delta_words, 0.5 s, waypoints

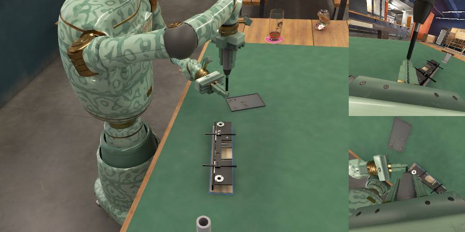R 139 594 1036, 0 100 0, 70 0 -72, 33. L 134 732 1042, 56 6 -83, -83 0 -56, 2. Base. Camera 856, -5 62 78, 100 9 0

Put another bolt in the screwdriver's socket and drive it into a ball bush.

R right 1 down 7 close 32 L right 0 close 1
